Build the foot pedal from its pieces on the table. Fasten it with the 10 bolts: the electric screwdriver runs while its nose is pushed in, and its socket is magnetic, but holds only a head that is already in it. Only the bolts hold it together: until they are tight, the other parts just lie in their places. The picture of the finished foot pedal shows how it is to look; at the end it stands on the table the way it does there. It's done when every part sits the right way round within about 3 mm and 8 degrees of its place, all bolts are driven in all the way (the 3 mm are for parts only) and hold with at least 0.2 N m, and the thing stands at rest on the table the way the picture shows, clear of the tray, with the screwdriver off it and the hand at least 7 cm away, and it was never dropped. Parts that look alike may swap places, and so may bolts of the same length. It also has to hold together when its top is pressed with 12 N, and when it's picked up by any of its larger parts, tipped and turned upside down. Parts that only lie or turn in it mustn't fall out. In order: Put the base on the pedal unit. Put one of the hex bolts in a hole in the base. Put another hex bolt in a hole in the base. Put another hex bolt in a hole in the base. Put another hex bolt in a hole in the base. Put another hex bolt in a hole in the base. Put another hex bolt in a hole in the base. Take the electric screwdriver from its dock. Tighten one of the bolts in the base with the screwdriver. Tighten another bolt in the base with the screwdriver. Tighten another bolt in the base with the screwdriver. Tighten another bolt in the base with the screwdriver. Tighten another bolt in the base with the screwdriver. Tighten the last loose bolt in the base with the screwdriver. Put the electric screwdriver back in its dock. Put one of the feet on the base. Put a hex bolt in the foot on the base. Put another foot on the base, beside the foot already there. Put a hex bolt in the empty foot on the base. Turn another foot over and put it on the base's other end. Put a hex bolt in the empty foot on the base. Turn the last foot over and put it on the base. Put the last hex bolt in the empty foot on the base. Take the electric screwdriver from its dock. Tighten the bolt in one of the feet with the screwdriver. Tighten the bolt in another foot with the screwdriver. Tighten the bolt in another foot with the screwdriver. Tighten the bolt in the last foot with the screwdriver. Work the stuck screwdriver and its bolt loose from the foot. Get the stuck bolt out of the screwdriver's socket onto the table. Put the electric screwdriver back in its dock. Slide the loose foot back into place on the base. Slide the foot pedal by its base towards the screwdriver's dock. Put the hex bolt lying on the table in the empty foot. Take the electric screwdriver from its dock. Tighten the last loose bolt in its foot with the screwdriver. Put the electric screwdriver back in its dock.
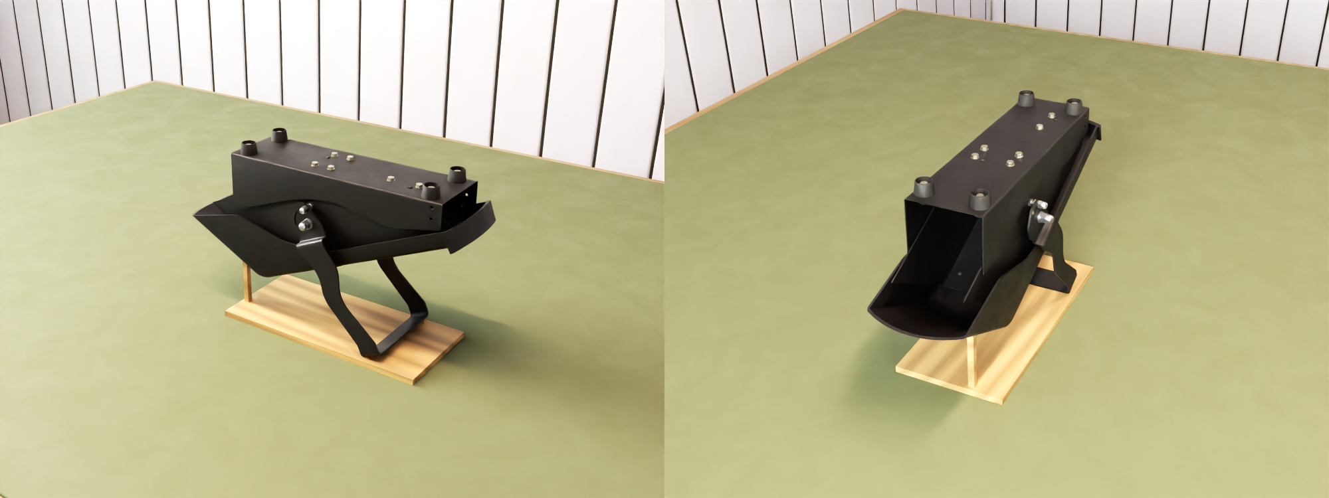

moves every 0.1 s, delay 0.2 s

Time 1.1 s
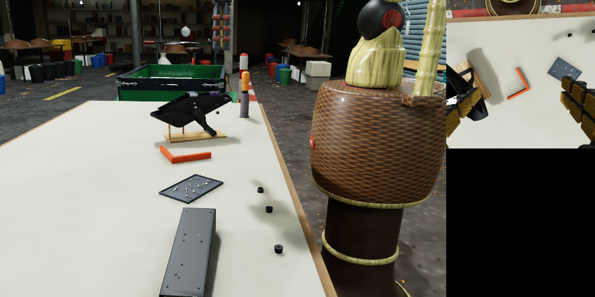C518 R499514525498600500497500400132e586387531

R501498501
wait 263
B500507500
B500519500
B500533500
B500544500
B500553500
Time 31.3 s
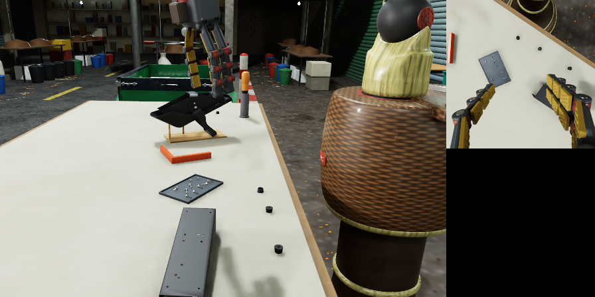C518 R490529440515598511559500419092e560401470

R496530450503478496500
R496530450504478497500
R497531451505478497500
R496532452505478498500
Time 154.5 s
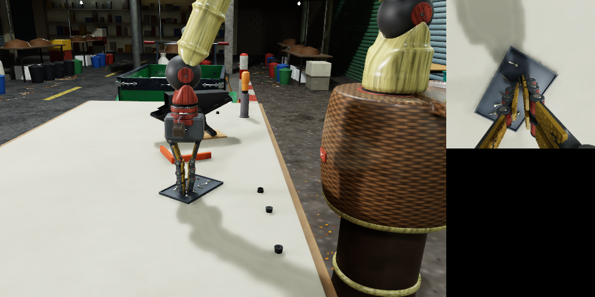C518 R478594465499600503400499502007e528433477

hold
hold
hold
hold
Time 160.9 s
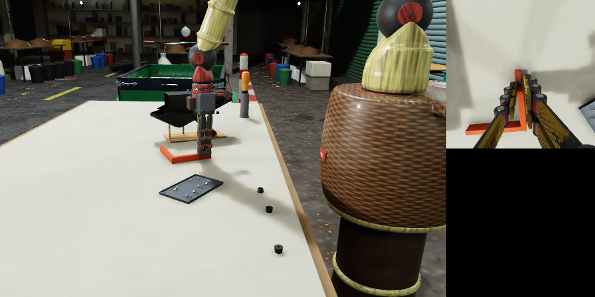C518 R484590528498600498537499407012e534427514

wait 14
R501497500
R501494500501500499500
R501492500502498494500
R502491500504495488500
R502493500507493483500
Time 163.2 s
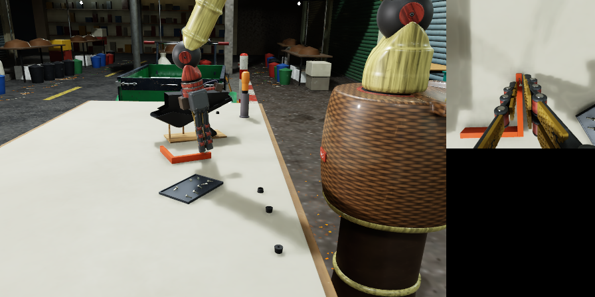C518 R485587528519598508544499410012e528431510

R502498500515493477500
R501498499516496477500
R500500498516498476500
R499502498516499476500
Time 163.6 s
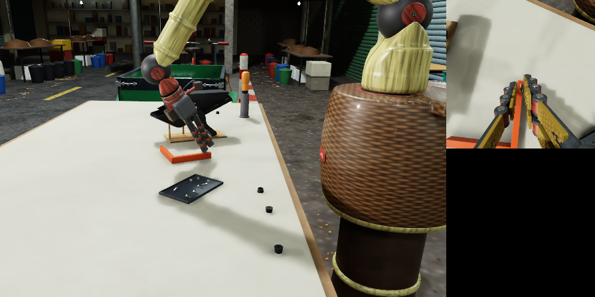C518 R485585528547583529554499416012e517445501

R499503498516499477500
R500503499516499478500
R500503500515499478500
R501504500513500481500
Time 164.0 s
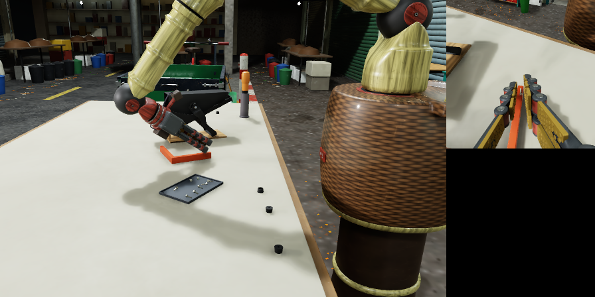C518 R484586527569557545555499416012e507469494

R501505500510500485500
R502503501506500491500
hold
hold
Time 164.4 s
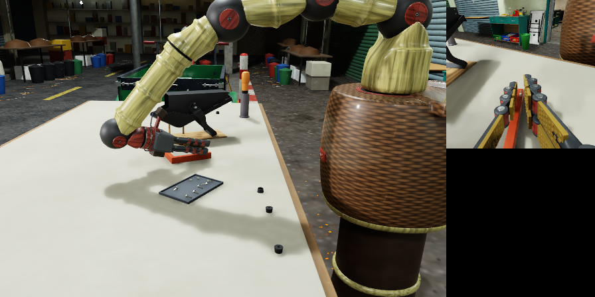C518 R483587526580529552555500416012e504495491

hold
hold
hold
hold
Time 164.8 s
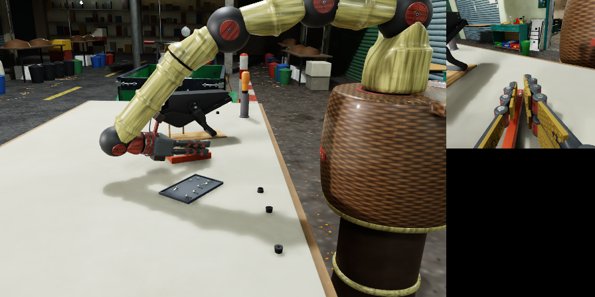C518 R483588527581525553555499416012e504499490

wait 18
R501501501
R501503501
R501504501
R501502501
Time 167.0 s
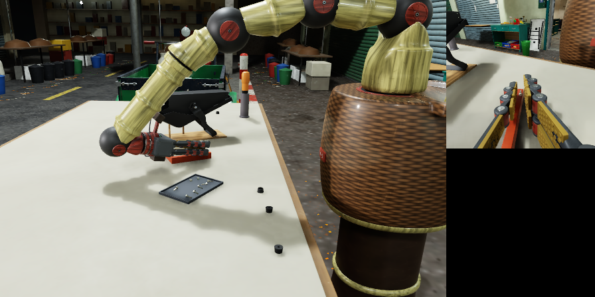C518 R483588527581525553555499416012e504500490

hold
R502500501
R502499500500500500488
hold
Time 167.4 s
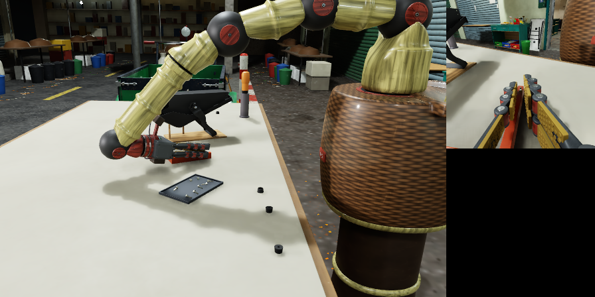C518 R483590527581525553555499416012e504502490

hold
R501499501
hold
hold
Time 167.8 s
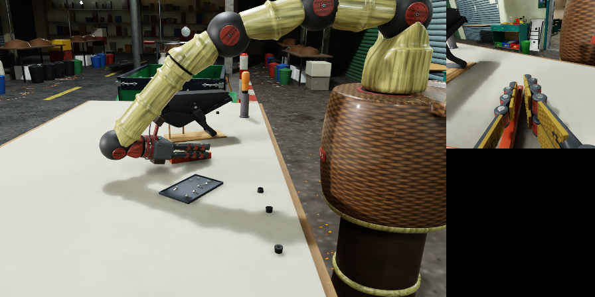C518 R483590526581525553555499416011e504502490

hold
hold
hold
hold
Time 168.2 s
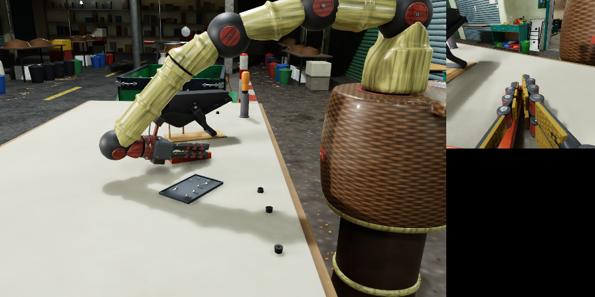C518 R483590526581525553555499416006e504502490

hold
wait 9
R502499501500500501514
R502499501500500501506
hold
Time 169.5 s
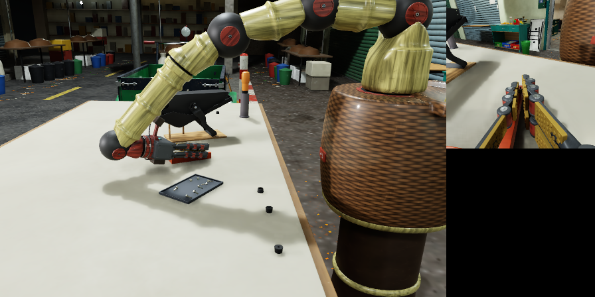C518 R483590526581524553555499416006e504502490

hold
R501498501
hold
hold
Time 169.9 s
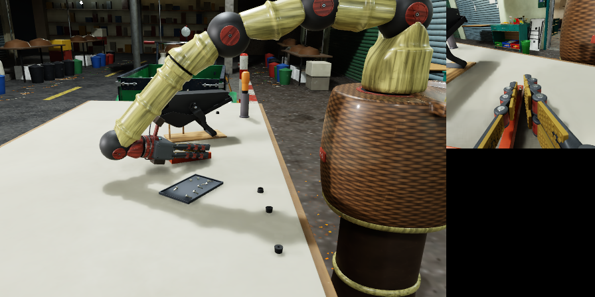C518 R483590526581525553555500416012e504502490

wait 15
R502498501
R503497501
R503496501
R503497501
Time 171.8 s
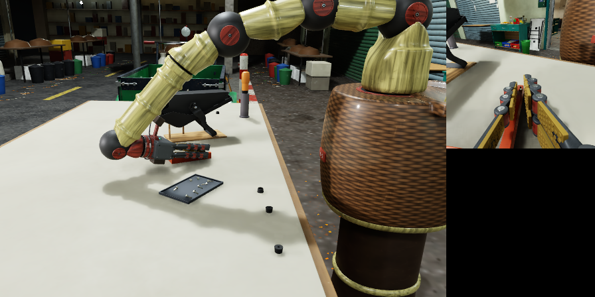C518 R483590526581525553555500416012e504502490

hold
hold
R501499501500500500488
hold
